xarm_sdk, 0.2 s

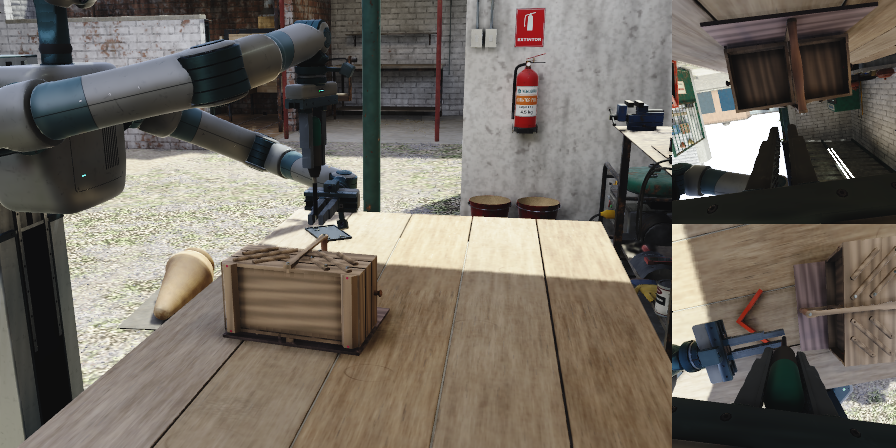R 571 127 1069, 0 0 -100, -34 -94 0, 32. L 572 136 937, -1 -100 -7, 100 -1 0, 12. Base. Camera 962 -1292 1329, -23 94 -26, 97 23 -2
right.set_servo_cartesian([571.3, 126.8, 1068.7, -179.8, 0.0, -20.2])
right.set_gripper_position(215)
left.set_servo_cartesian([571.9, 136.2, 937.3, -177.8, 85.9, 91.8])
left.set_gripper_position(80)
base.move(0.0, 0.0, 0.0)

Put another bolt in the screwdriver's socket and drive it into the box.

right.set_servo_cartesian([570.8, 126.8, 1069.5, -179.8, -0.1, -20.2])
right.set_gripper_position(149)
left.set_servo_cartesian([571.6, 137.2, 937.2, -178.0, 85.9, 91.6])
left.set_gripper_position(104)
base.move(0.0, -0.1, 0.0)
